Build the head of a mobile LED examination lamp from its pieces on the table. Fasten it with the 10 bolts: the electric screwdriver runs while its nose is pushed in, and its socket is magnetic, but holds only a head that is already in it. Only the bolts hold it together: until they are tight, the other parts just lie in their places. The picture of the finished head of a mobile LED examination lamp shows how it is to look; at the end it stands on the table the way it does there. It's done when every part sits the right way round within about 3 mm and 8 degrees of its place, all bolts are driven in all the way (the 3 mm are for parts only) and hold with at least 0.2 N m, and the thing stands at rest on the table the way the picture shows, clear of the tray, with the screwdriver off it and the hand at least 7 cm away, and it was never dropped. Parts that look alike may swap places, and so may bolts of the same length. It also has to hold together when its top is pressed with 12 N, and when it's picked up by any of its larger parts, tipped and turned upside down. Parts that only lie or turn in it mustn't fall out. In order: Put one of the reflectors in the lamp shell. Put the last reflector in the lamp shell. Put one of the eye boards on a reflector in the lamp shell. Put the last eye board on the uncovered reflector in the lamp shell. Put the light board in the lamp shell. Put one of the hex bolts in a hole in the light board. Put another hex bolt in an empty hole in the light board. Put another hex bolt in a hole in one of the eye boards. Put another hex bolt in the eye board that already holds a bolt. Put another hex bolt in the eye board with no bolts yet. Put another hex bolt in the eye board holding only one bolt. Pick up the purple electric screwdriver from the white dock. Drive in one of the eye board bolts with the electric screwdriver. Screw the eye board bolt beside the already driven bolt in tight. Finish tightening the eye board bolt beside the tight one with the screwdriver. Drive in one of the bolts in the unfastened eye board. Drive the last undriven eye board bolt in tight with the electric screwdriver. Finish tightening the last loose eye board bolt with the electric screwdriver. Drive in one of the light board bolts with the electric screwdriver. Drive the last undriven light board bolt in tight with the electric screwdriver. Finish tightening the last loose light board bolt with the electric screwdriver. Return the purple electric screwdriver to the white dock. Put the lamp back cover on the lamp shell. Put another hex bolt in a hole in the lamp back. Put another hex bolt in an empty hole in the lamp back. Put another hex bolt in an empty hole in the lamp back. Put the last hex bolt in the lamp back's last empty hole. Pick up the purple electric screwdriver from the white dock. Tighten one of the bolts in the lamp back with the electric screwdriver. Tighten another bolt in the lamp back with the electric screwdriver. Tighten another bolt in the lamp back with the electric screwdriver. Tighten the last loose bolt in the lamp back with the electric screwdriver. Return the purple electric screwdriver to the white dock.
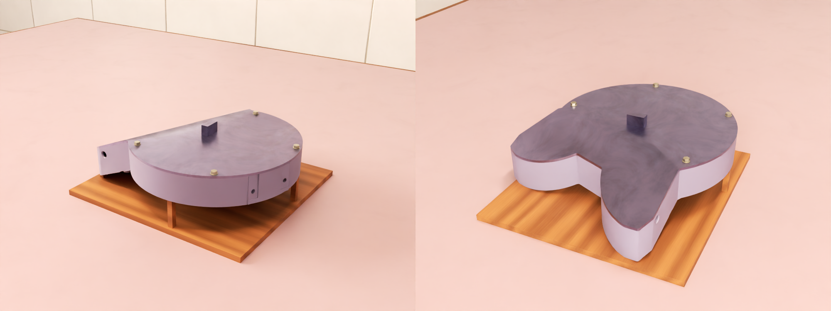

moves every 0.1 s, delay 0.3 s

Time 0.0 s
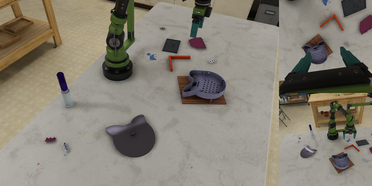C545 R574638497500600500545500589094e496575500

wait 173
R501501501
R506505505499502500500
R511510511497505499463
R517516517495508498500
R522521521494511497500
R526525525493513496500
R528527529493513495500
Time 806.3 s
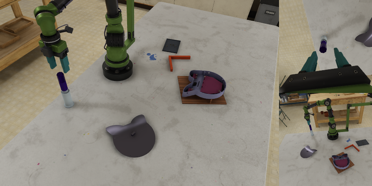C545 R422649436500600499591499459056e471573494

hold
R500501500
hold
hold
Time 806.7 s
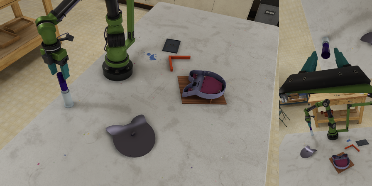C545 R420658437500600500589500455056e472573488

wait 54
R500502499500504500500
R500505499500511500500
R500507499500516500500
R500508499500517500500
R500512500500515500500
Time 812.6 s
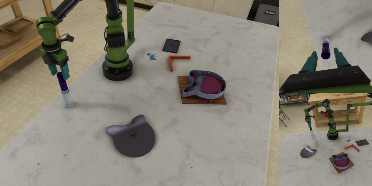C545 R420659437500600500588500453056e472573488

R500517500500513500500
R499521500500508500500
R499522501500503500500
R500519501e503504485
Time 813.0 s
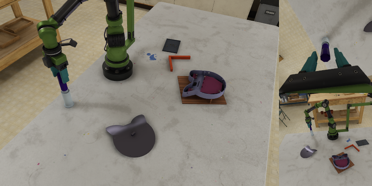C545 R420663437500600500575500433056e473574485

R500514500
R500508500
R500503500
hold
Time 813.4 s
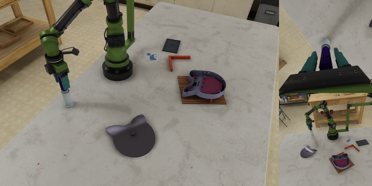C545 R420672437500600500569500428056e473576478

hold
R500500500500500500460
R500500500500500500460
R500500500500500500460
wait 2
R500500500500500500460
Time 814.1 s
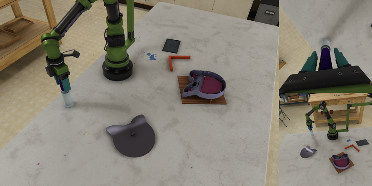C545 R420674437500600500569500428056e474576476

R500500500500500500471
hold
hold
hold
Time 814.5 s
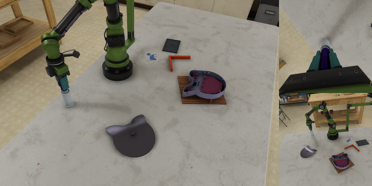C545 R420674437500600500569500428028e474576476

hold
hold
hold
hold
R499500501500500500500
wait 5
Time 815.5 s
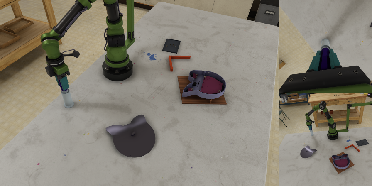C545 R420674437501600499569499428028e473576476

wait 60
R499498500
R500491500
R500481500
R500470499
R500463500
R499458499
R500454497
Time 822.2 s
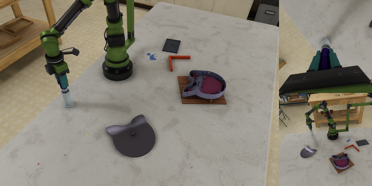C545 R420670437500600500569500428028e474575479

R508453494500497500500
R519457491500493500500
R531471486500488500500
R541485483500484500500
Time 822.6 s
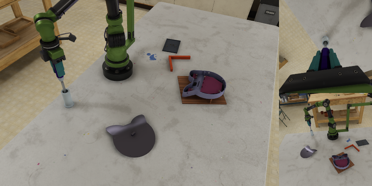C545 R420652437500600500569500428028e472573490

R548494483500482499500
R550500484500482499500
R550502484500483500500
R549502485500483500500
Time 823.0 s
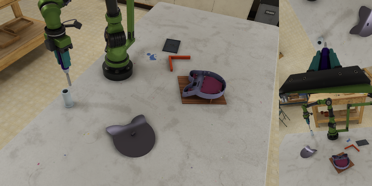C545 R432639431500600500581500441028e470572498

R548502488500482499500
R548502492500482499500
R549502495500482500500
R548502498500482500500
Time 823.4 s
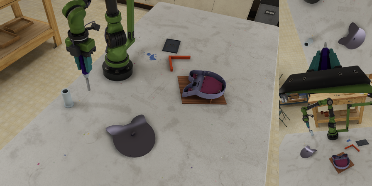C545 R454639424500600500593500464028e471572499

R548502501500482499500
R548502504500483499500
R548502508500483500500
R547503512500482500500
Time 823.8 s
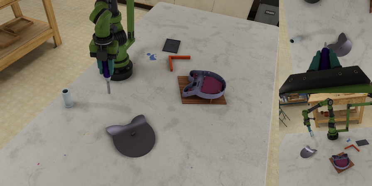C545 R473640421500600500599500488028e473572498

R547503516500482500500
R547502518500483499500
R546502521500483499500
R545502525500483500500
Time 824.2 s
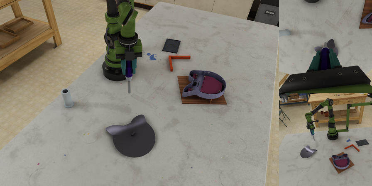C545 R497642424500600500598500518028e474572497

R542501528500484500500
R539501529501485500500
R538503531501486500500
R537504533500487499500
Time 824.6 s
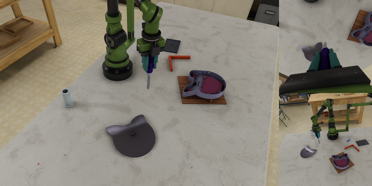C545 R517643433500600500590500544028e476572498

R537502535500487499500
R537500536500487500500
R538500535501487500500
R539500533501487500500
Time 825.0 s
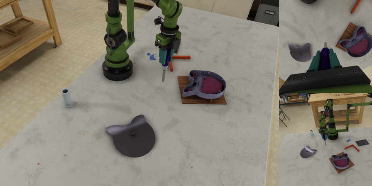C545 R532644445499600500580500560028e478572498

R539500531500486500500
R540500529500485500500
R542502525500484500500
R543505522500484499500
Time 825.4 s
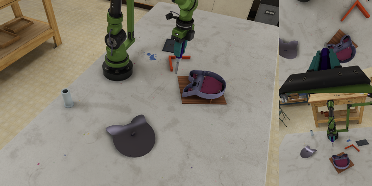C545 R552645462499600501564500577028e484573497

R541510519501485499500
R537514515501487500500
R527518510500491500500e526511501
R517520506500494499500
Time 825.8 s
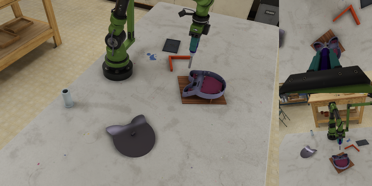C545 R570646474499600500544500590028e497575495

R509519502
R503516500500499500500
R500509499
hold
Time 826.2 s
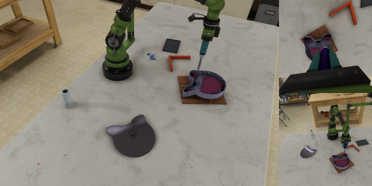C545 R582654479499600501530500595028e509580494

hold
R500499500
hold
hold
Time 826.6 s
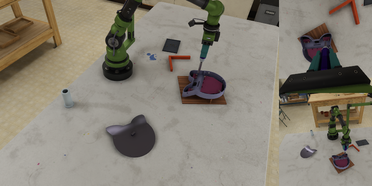C545 R583659479499600501529500596028e511581494

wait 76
R498501500
R495504499500500499500
R494508499
R494509499500500499500
R496509500
R499508500
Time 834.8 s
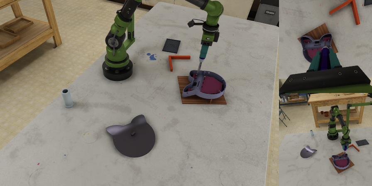C545 R583659479499600501529500596028e510580494

R501505500
hold
hold
hold
